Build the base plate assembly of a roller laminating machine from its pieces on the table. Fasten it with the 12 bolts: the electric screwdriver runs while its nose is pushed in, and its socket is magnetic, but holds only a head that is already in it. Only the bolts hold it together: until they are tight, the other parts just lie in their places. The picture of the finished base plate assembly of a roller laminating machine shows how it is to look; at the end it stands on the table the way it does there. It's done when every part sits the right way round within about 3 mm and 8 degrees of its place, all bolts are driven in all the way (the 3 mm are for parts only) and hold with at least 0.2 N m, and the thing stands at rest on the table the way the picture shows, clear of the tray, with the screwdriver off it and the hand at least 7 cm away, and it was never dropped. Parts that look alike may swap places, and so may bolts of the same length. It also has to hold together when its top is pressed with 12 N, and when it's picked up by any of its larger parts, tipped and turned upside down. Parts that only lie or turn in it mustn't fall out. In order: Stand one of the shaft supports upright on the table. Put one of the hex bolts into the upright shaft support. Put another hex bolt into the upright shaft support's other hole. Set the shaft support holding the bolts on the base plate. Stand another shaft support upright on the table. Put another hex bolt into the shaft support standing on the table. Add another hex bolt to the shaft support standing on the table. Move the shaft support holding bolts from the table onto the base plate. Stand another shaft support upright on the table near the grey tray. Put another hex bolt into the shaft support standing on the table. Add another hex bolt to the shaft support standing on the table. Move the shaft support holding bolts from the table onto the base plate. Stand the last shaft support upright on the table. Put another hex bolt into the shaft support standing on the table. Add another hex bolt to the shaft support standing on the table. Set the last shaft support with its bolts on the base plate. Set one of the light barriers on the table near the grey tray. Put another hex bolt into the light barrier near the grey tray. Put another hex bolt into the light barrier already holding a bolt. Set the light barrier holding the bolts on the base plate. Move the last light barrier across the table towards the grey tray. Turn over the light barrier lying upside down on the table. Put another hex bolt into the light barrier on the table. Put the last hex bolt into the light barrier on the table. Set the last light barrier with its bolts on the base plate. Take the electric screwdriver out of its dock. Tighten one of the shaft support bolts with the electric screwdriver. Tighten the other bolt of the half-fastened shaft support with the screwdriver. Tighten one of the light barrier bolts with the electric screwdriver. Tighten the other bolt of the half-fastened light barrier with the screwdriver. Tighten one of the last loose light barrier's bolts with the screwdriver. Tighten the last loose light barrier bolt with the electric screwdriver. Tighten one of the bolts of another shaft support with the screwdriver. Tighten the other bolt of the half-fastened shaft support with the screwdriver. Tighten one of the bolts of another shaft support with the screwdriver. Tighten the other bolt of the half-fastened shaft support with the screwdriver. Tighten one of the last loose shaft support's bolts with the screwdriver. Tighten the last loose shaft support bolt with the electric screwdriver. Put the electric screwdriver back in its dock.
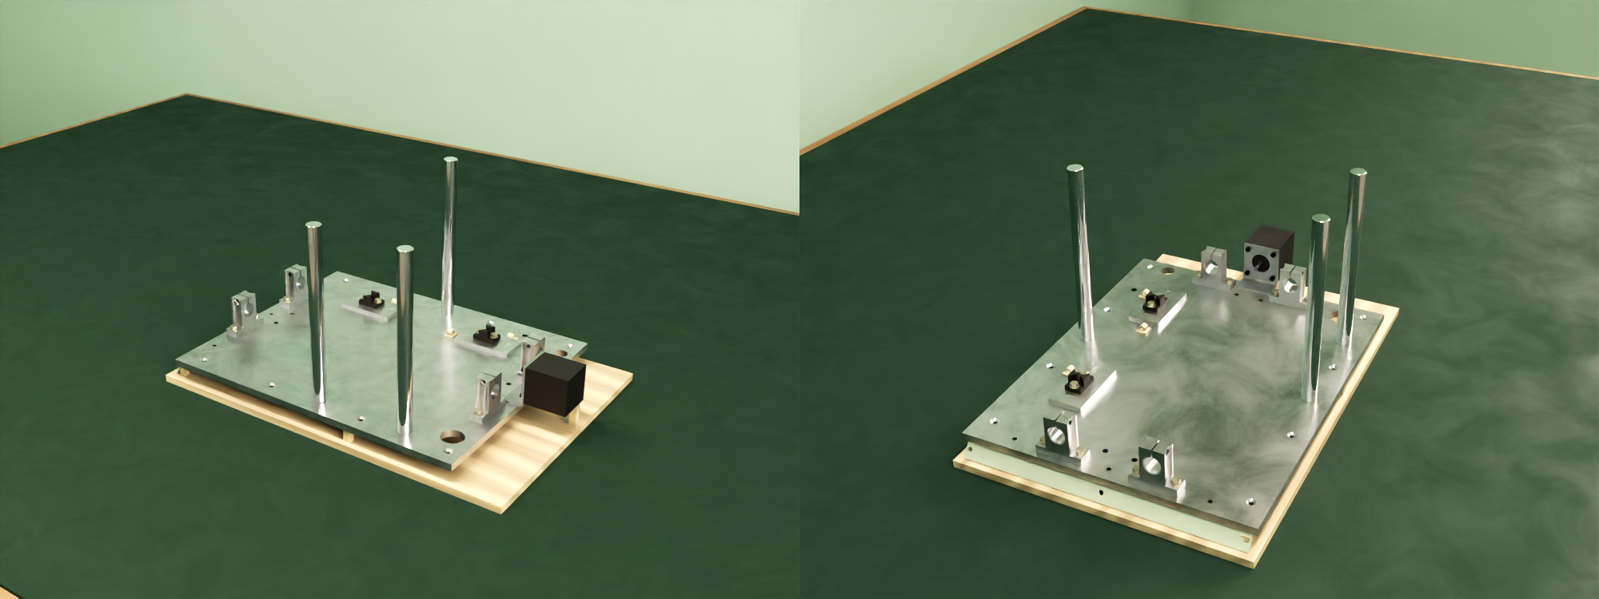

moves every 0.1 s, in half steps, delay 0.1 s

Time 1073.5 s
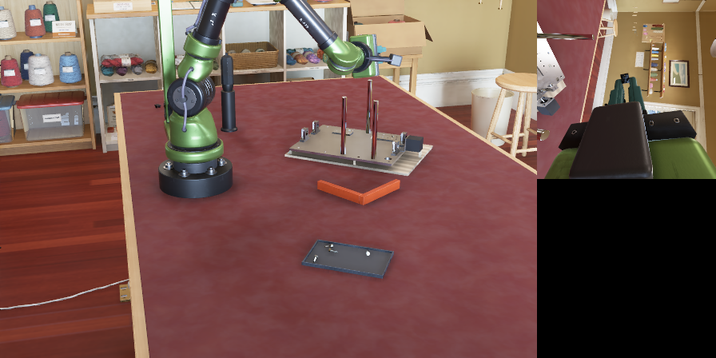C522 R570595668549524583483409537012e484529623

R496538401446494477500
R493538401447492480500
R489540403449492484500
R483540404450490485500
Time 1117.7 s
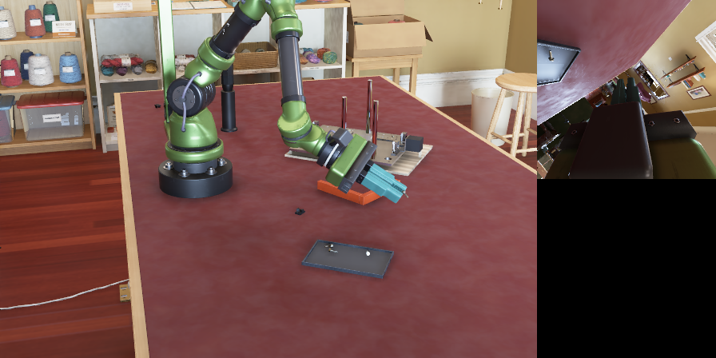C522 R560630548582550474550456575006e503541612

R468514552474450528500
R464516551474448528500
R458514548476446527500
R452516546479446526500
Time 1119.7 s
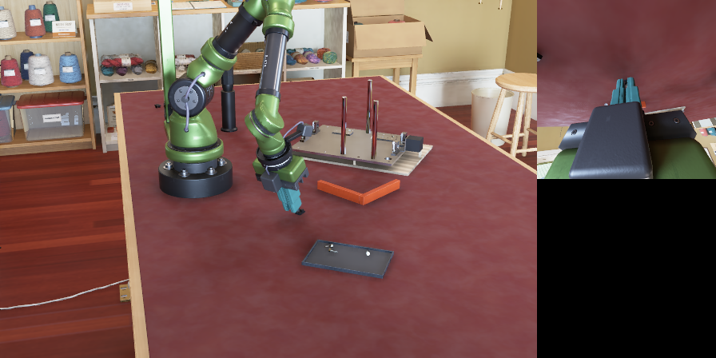C522 R513650582525591535419500559006e506542615

R500500500
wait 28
R502502501
R502504504
R502506507500502500500
R504508508
R505508509
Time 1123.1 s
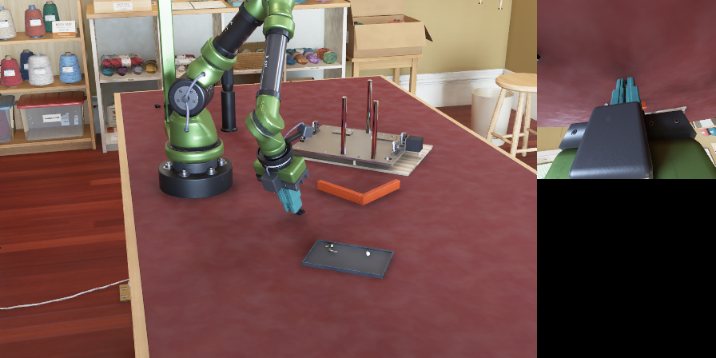C522 R514652583525591534419500559006e506542615

R505510507
R503508505
R500506503
R500504500
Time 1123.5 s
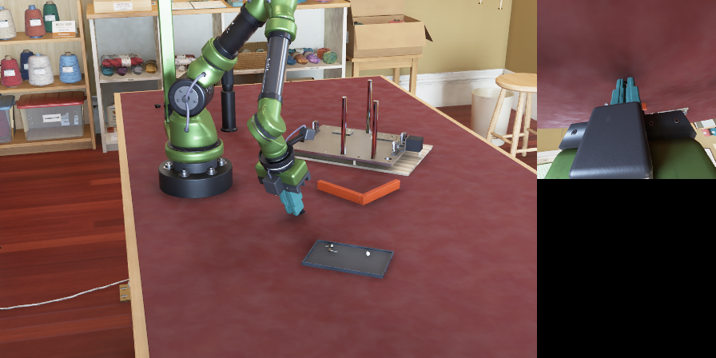C522 R514653584525591534420500559006e507543615

R500504497
R500502497
hold
R501500498
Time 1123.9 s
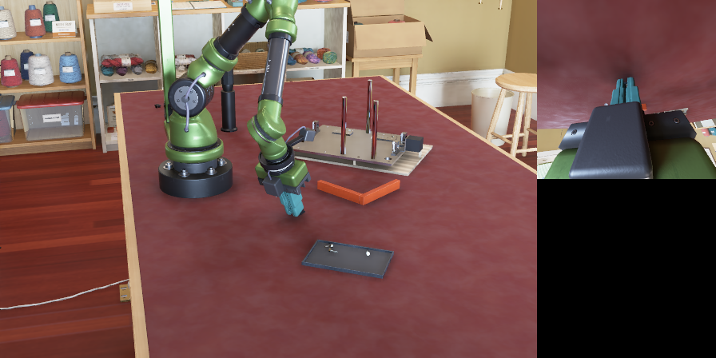C522 R514654584525590535419500559006e508544615

R503500503
hold
R499500502
hold
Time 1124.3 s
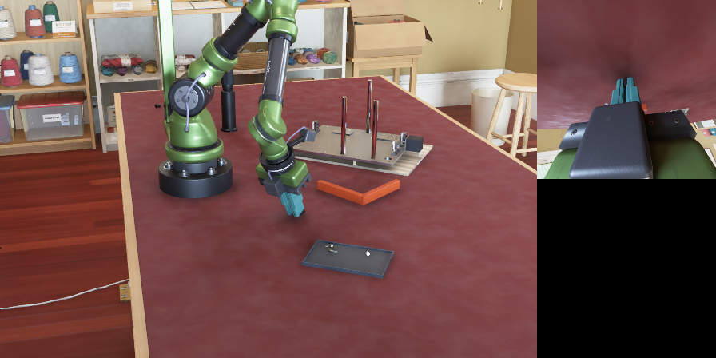C522 R515654584525591534419500559006e508543615

R497500500
R497500500
R498500499
R500500497
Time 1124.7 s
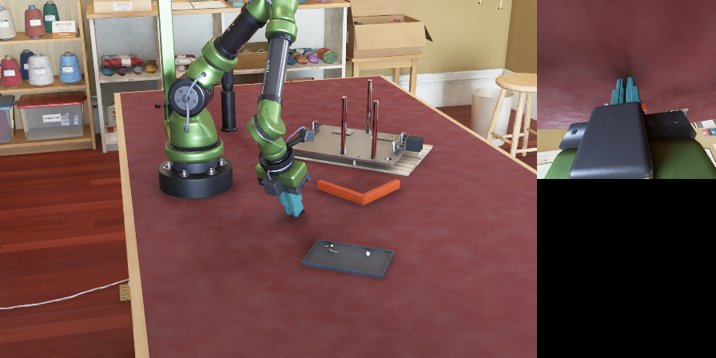C522 R514654584525591534420500559006e507543615

hold
R503502500
R502502501
R502502501
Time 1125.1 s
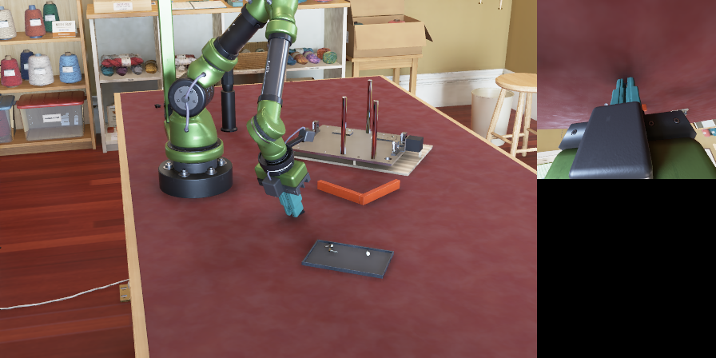C522 R514654584525591534419500559006e508544615

hold
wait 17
R500500500500500500506
hold
hold
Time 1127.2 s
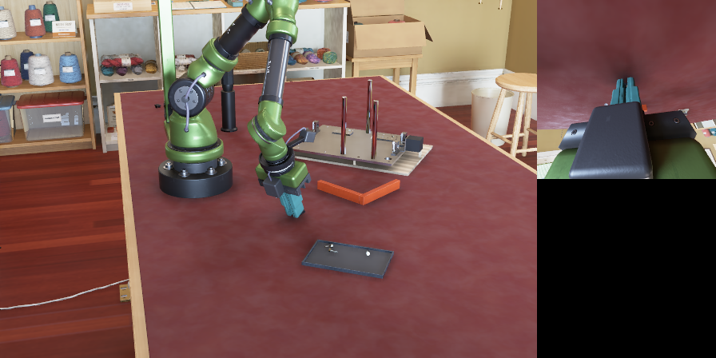C522 R515654584525591534420500559006e508544615

hold
hold
hold
hold
